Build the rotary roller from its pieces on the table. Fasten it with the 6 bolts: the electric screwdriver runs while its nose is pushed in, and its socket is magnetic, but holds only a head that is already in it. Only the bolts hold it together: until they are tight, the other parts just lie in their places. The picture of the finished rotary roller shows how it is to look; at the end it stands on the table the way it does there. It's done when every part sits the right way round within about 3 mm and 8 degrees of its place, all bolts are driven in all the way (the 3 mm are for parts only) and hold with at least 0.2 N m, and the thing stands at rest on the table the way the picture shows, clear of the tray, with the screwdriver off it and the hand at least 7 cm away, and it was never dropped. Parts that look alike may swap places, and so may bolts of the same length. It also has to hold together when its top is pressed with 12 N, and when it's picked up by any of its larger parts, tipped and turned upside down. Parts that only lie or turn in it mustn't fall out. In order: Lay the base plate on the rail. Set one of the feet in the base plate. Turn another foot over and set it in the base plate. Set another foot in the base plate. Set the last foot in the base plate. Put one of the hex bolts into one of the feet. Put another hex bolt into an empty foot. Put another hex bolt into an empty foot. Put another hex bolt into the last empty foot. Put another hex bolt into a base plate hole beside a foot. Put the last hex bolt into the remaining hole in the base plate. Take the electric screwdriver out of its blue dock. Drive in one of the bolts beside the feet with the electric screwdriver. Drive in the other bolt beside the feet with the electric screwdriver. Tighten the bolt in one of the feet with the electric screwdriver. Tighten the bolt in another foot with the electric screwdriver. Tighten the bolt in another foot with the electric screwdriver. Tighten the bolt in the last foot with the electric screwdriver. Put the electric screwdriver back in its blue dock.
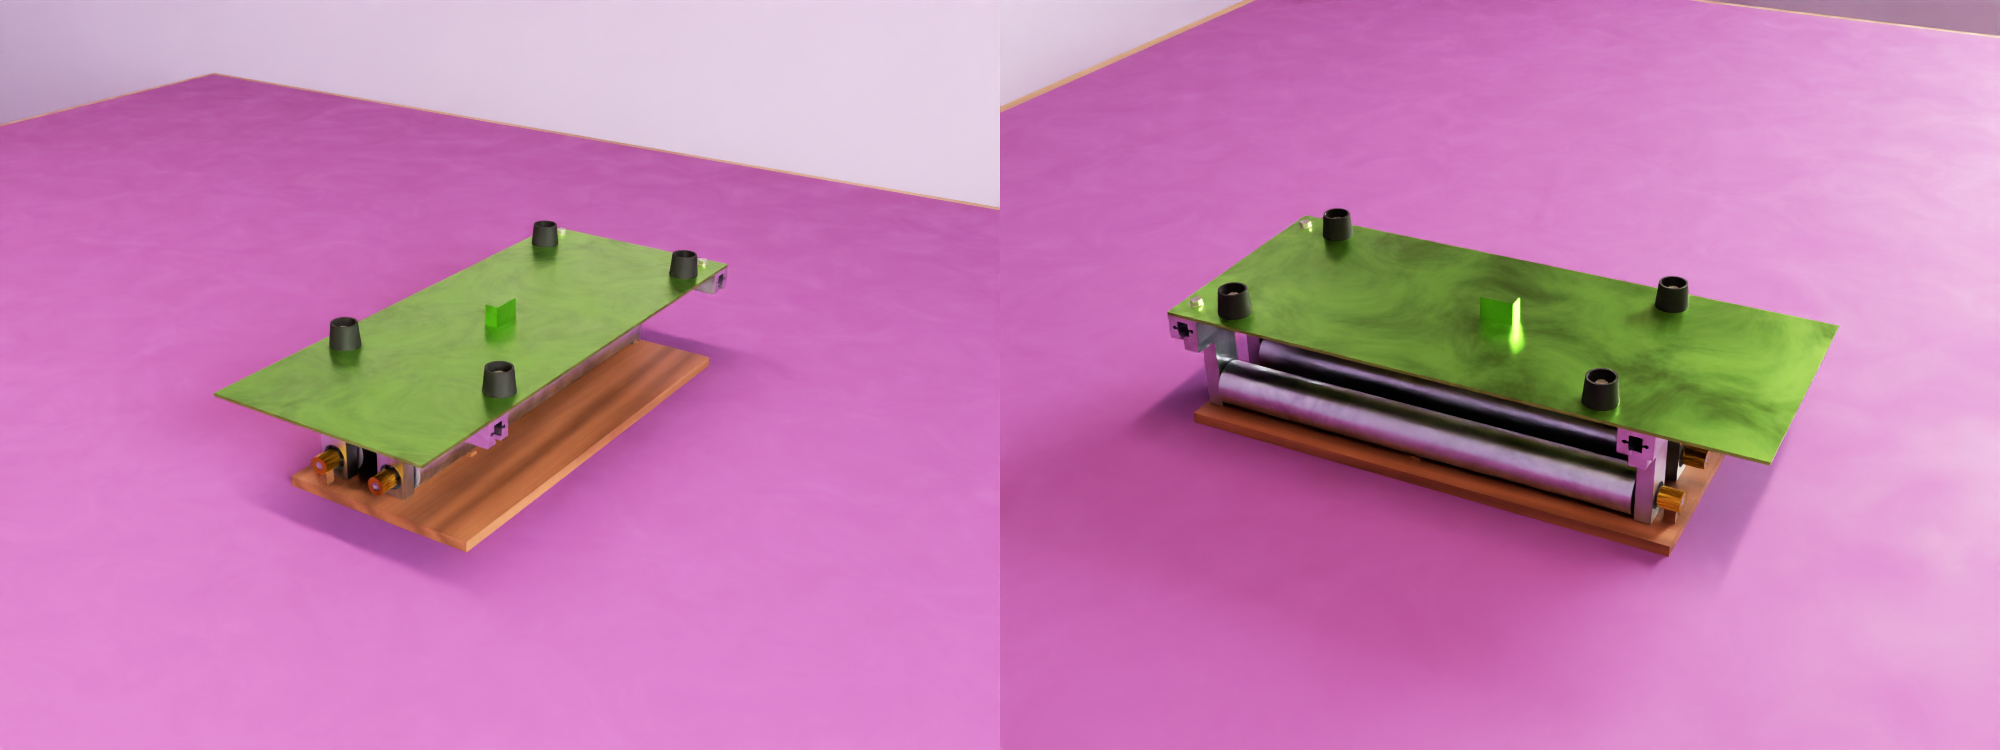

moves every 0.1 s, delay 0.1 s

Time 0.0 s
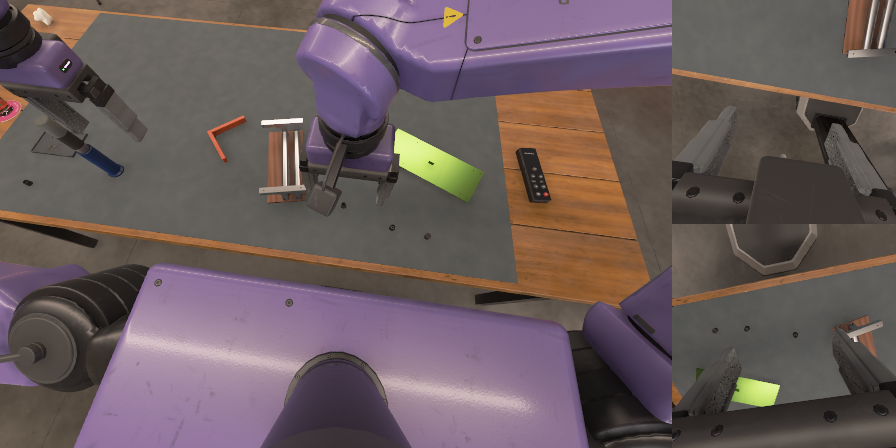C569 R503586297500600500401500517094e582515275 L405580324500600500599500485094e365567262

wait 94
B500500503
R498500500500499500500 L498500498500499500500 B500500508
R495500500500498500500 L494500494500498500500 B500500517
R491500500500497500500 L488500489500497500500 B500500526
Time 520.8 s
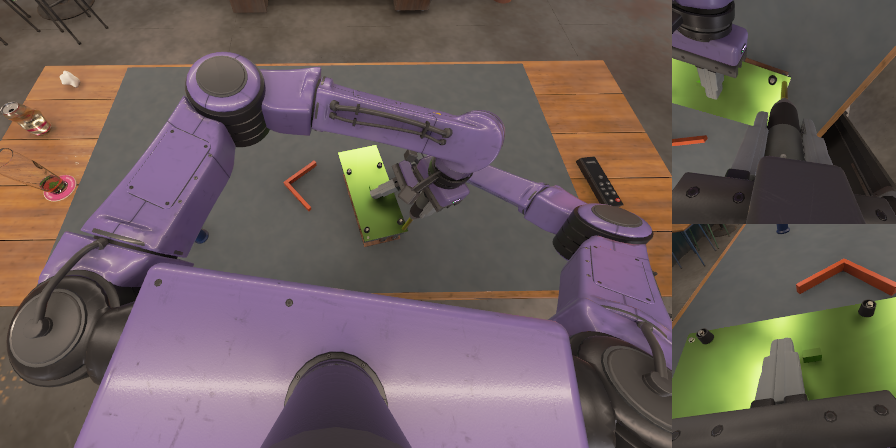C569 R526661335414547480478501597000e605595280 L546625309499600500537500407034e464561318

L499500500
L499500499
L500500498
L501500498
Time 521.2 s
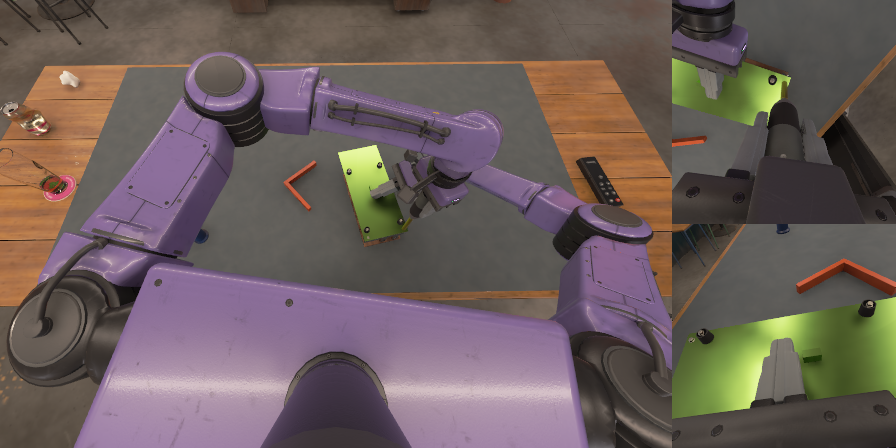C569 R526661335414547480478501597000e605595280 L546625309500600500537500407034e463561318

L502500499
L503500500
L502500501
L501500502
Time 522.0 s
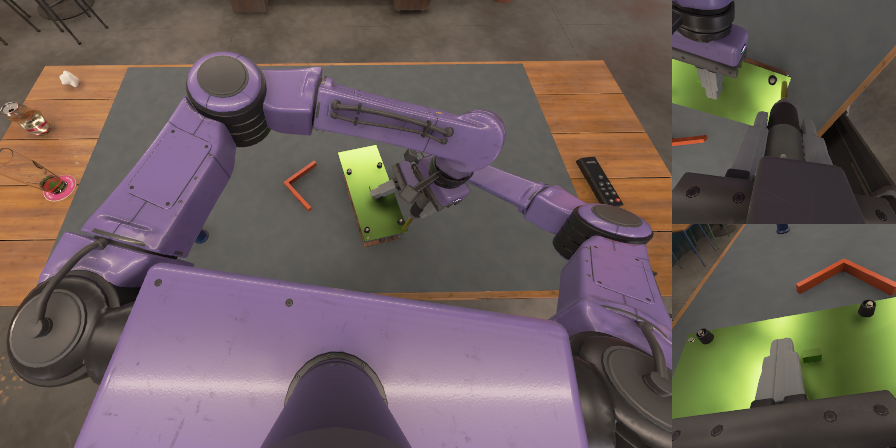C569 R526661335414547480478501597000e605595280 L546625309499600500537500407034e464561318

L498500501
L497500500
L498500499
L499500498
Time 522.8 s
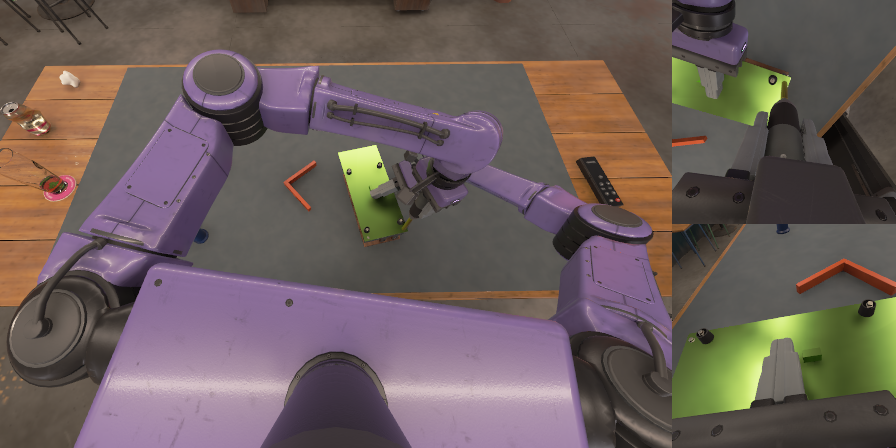C569 R526661335414547480478501597000e605595280 L546625309500600501537501407034e463561318

hold
L503500501
L502500502e499506501
L501500503
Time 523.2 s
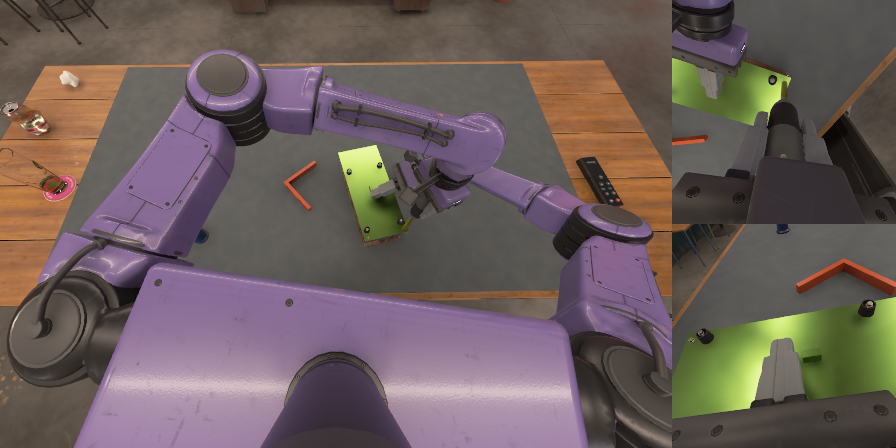C569 R526661335414547480478501597000e605595280 L546626309499600501537502407034e464561318

L500500503
L499500503
L498500502
L498500502
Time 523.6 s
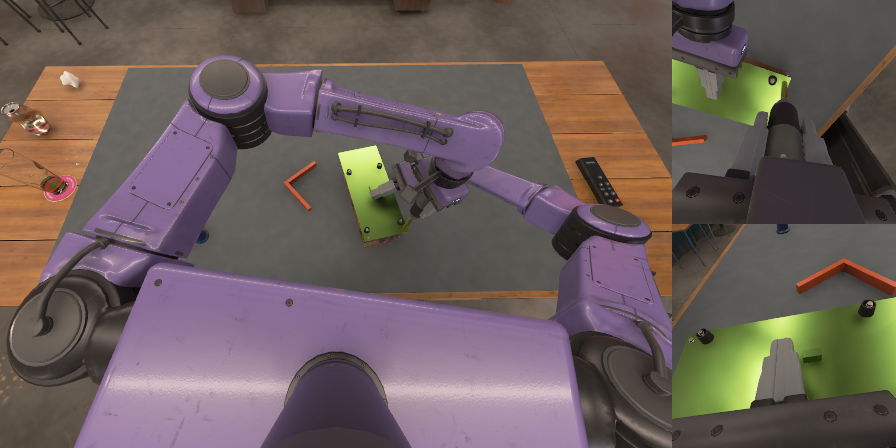C569 R526662335414548480478501597000e605596280 L546626309499600500537500407034e464562318

L498500500
L499500499
L500500499
hold
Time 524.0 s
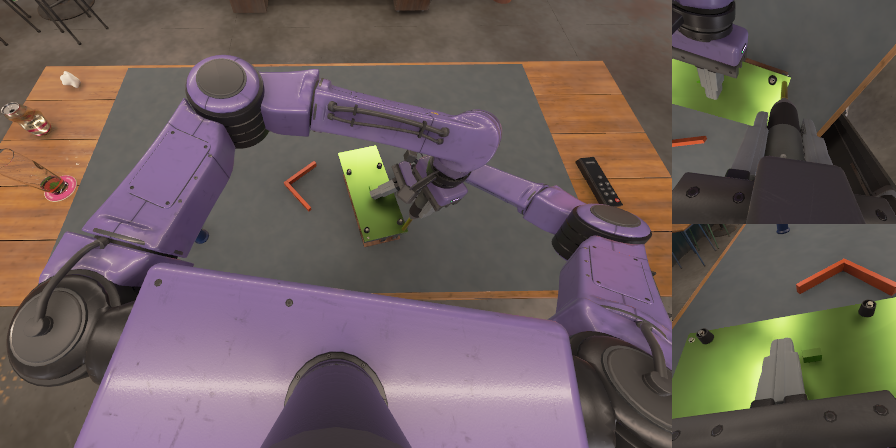C569 R526662335414547480478501597000e605596280 L546626309500600500537500407034e463562318

hold
hold
hold
hold
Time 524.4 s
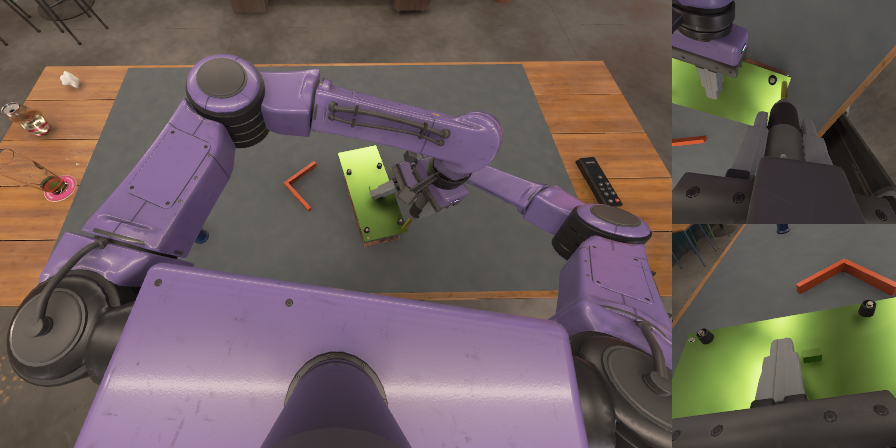C569 R526662335414547480478501597000e605596280 L546626309500600500537500407034e463562318

hold
hold
hold
hold
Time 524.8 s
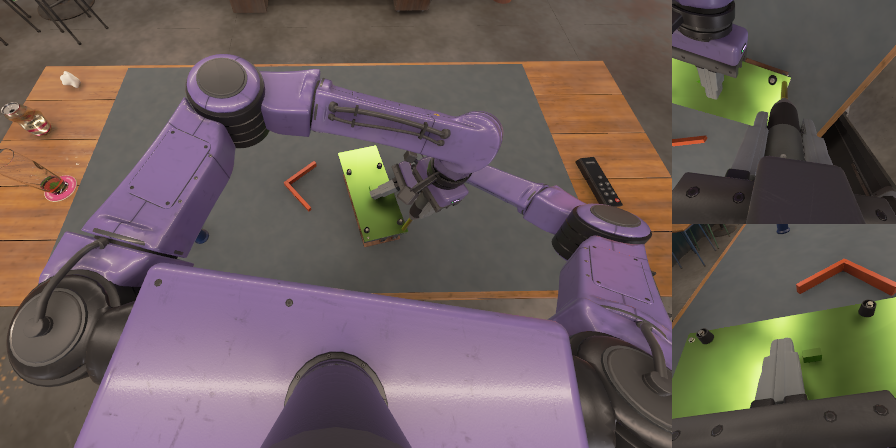C569 R526662335414547480478501597000e605596280 L546626309500600500537501407034e463562318

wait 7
L500501500
L500502500
L500504500
L500505500
hold
L500505501
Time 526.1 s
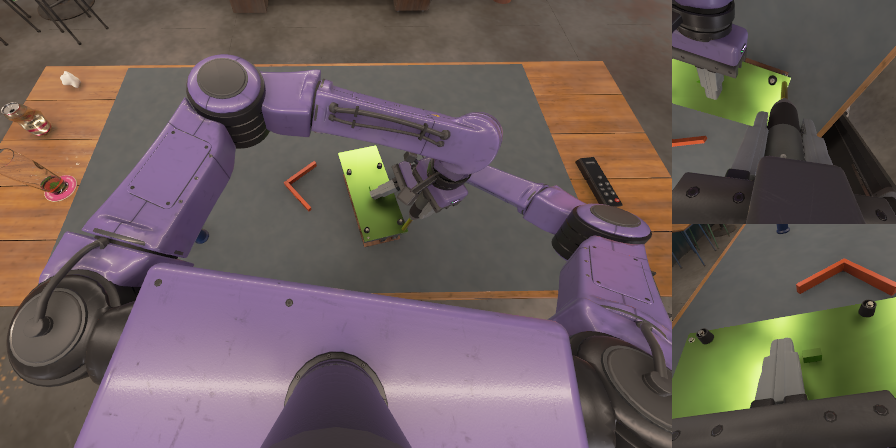C569 R526662335414548480478501597000e605596281 L546626309500600501537501407034e464562318

hold
hold
hold
hold
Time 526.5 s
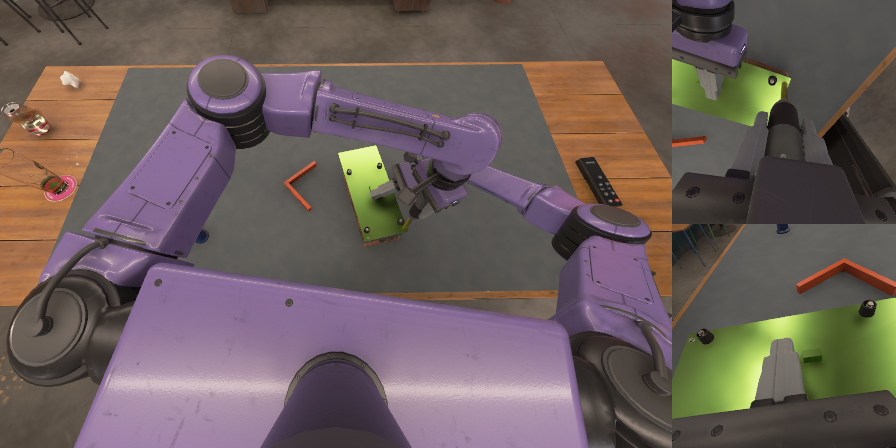C569 R526662335414548480478501597000e605596281 L546627309500600500537501407034e464562318

hold
hold
hold
L500502500
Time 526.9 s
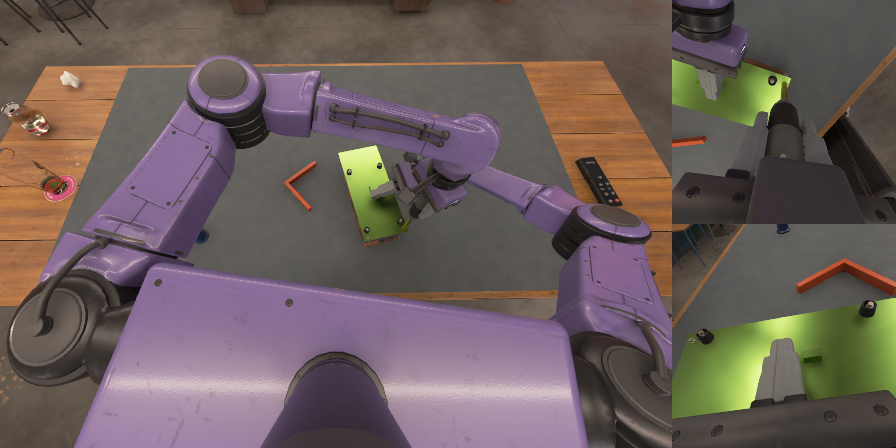C569 R526662335414548480478501597000e605596281 L546627309500600500537501407034e464563318

L500500500
L500499501
L500499501
L500499501
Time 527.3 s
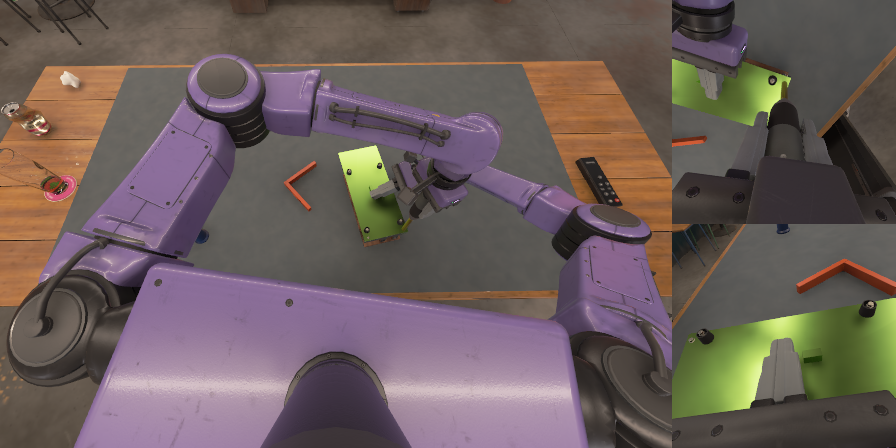C569 R526662335414547480478501597000e605596281 L546626309500600501537501407034e464562318

hold
hold
hold
hold
